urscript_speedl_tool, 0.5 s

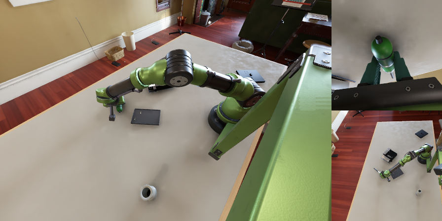R -268 519 434, -15 84 52, -96 0 -27, 31. Camera 537, 0 81 59, 100 0 0

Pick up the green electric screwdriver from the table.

speedl(in_tool([-0.037, -0.006, -0.053, -0.02, 0.01, 0.02]), a=5)
rq_move(255)
